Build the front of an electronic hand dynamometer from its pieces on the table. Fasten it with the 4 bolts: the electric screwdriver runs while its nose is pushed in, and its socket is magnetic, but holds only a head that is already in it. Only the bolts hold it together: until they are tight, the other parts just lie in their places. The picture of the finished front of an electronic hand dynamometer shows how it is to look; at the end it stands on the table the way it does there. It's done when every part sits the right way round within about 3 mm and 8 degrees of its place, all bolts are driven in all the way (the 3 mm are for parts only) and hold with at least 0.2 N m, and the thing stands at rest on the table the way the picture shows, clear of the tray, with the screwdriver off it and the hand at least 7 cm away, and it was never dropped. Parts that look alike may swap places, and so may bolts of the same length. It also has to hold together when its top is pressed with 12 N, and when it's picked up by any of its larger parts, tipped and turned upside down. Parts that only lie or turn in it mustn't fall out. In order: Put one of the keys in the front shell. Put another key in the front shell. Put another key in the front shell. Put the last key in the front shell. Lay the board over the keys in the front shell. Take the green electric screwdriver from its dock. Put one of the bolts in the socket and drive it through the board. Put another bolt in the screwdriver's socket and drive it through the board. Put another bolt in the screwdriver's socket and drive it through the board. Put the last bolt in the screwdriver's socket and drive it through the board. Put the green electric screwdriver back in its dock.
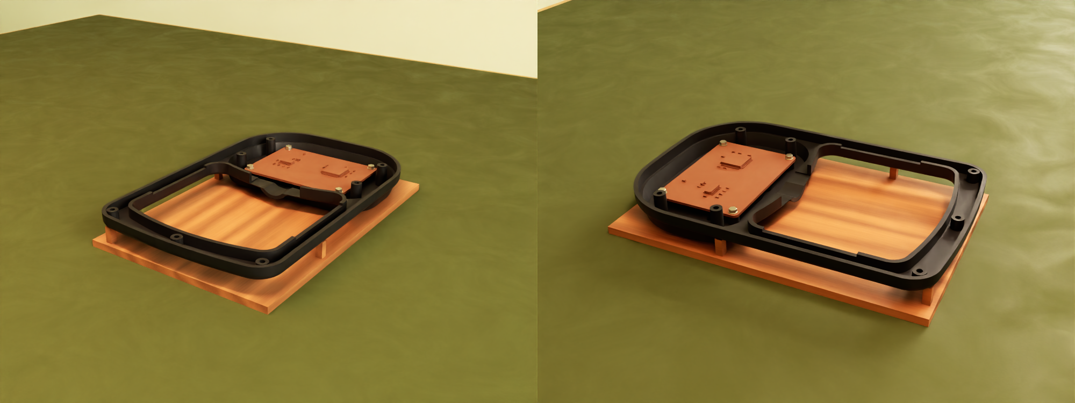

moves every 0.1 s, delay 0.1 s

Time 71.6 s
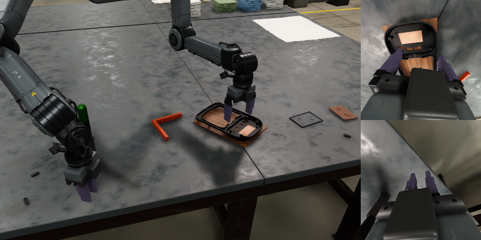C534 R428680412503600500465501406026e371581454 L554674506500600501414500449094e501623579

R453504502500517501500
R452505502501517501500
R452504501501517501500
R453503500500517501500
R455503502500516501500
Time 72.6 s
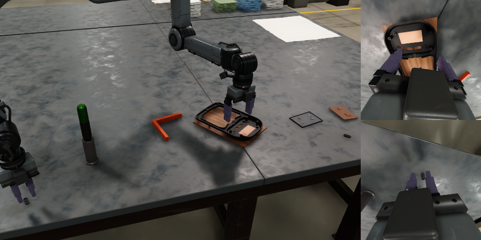C534 R385683414500600500422500438026e346575464 L554674506500600501414500449094e502623579

hold
hold
hold
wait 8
R499502501500500500496
R498509501500502500500
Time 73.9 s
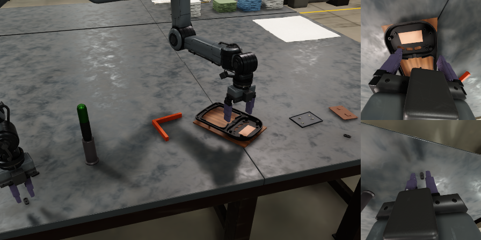C534 R385684415500600500421500438026e346575464 L554674506500600501414500449094e502623579

R497515502500503500500
R498516503500502500506
R498513502500501500500
R499511500500501500500
R500508500
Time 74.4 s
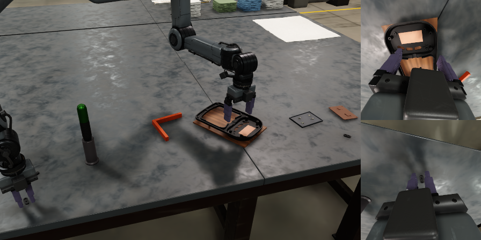C534 R384691416500600501419500441022e348579465 L554674506500600501414500449094e502623579

R501506500
R500504500
R500503500
R500503500
R501503500
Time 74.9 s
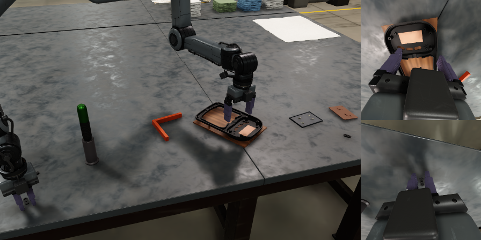C534 R384694416500600501419500441022e350581465 L554674506500600501414500449094e502623579

R501502500
R500502500500500500496
hold
hold
hold
R501502500500500500496
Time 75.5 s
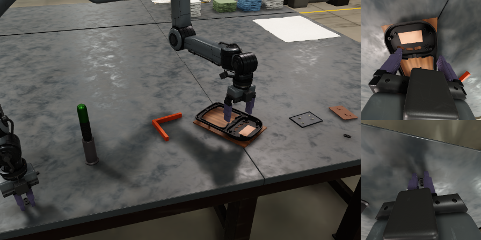C534 R384694415500600500419500441018e350581465 L554674506500600501414500449094e502623579

hold
R500502500500500500496
hold
R500502500500500500497
hold
R500502500500500500497
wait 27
R500500500
R500492501 L500500499
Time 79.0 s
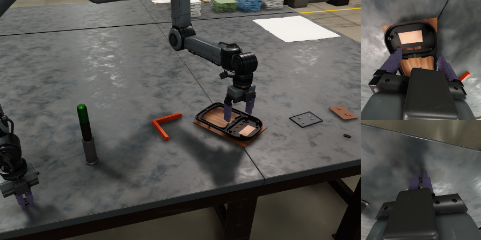C534 R384694415500600500419500441012e350581465 L554674506500600501414500449094e502623579

R501481501
R501467499500499500500
R502463500499496500500
R506472502499491499500
R509486506499486498500 L500500500
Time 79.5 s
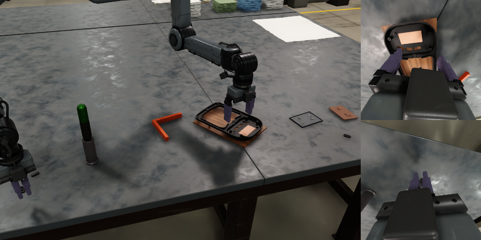C534 R385679416500600499424500436012e343573465 L554674505500600501414500449094e502622579

R512495506498483497500
R512499506497482497500
R512500506497483497500
R512500506498483498500
R513499505498482498500
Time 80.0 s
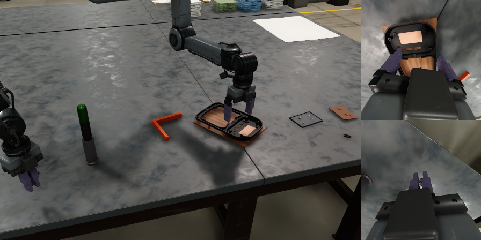C534 R392678419506600496449499414012e341571466 L554674506500600501414500449094e502622579

R513499505498482497500
R512499506497483497500e498495499
R511499507497483497500
R512499506498483497500
R512500506498482498500
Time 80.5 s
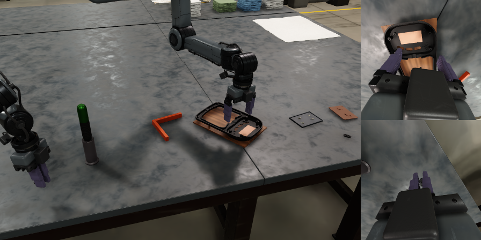C534 R399677422513599494480497402012e340569466 L554674505500600501414500449094e502622579

R513500506497482497500
R513500506497483497500
R512500507498483498500
R513499507498482497500
R513499506497482497500
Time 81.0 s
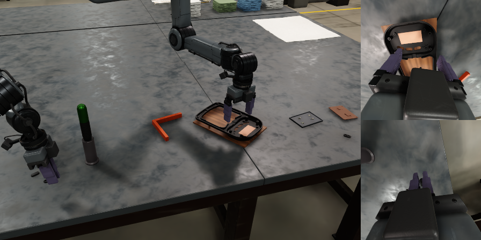C534 R406677426520598495514492401012e340570466 L554674505500600501414500449094e502622579

R512499507497483498500
R513499507498483497500
R513499507498483497500
R512499506497483498500
R513500507497482498500
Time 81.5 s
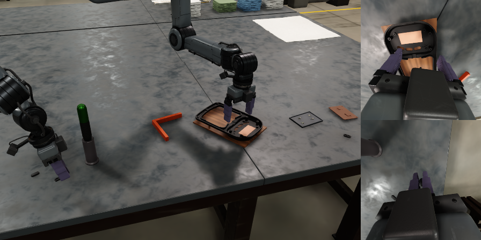C534 R413676429525597497545486412012e341570465 L554674505500600501414500449094e502622579

R513500507498482498500
R512500507499482498500
R511500506500483499500
R511500507500483499500
R511499508501482500500
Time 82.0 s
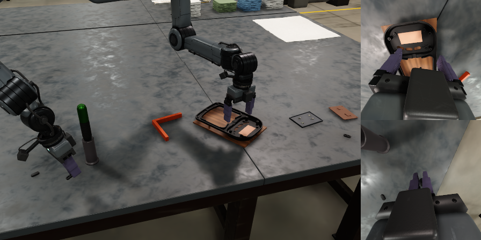C534 R420676433528596505571482432012e345572463 L554674505500600501414500449094e502622579

R509499508502482501500
R510499507502482502500
R510499507502482502500
R509500507502483503500
R509500507502483503500
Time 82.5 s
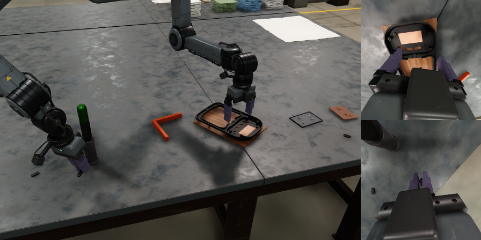C534 R425676437521596517591487460012e354575458 L554674506500600501414500449094e502622579

R510499508503482503500
R510499508503482503500
R510500508503483503500
R510500508503483502500
R510499507502483502500
